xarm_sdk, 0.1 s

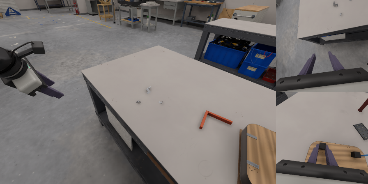R 351 -663 106, -30 -49 -82, -85 52 0, 27. L 513 342 257, 53 5 -85, -59 -70 -41, 57. Base. Camera 154 3 562, 76 2 -66, 3 -100 0
right.set_servo_cartesian([350.7, -663.3, 105.7, 179.8, -35.4, -121.4])
right.set_gripper_position(176)
left.set_servo_cartesian([513.1, 341.9, 257.3, -154.4, -19.7, -49.7])
left.set_gripper_position(376)
base.move(0.0, 0.0, 0.0)

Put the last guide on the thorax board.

right.set_servo_cartesian([353.6, -660.3, 101.7, 179.8, -35.4, -121.9])
right.set_gripper_position(3)
left.set_servo_cartesian([513.2, 341.9, 257.2, -154.4, -19.7, -49.7])
